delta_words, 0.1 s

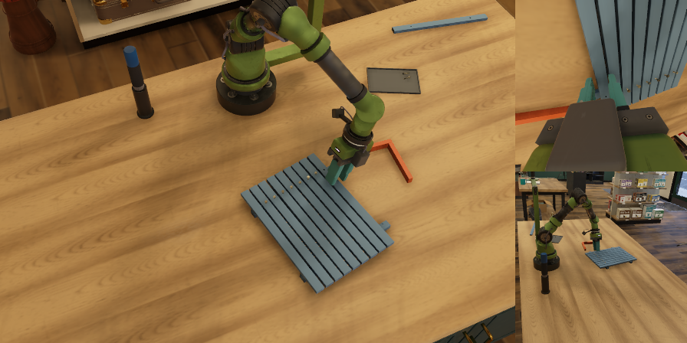R 190 1131 780, -25 95 -17, -80 -30 -53, 28. Camera 1171, 0 82 57, 100 1 0

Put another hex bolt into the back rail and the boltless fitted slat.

R right 6 up 15 away 9 tipaway 0 open 3
